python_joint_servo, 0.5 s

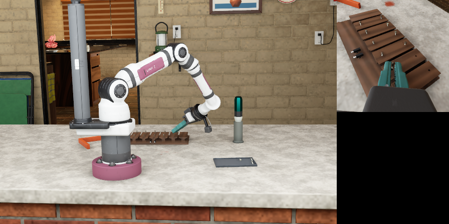R joints 45 62 82 37 80 -164, 440 -166 53, 45 68 -58, 83 -56 -1, 6. Camera -1460 -347 487, 98 11 -18, 11 -99 -2
arm.servo_j([0.787, 1.084, 1.431, 0.643, 1.396, -2.862])
arm.gripper.move(0.006)

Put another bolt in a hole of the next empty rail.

arm.servo_j([0.789, 1.095, 1.421, 0.641, 1.395, -2.862])
arm.gripper.move(0.000)
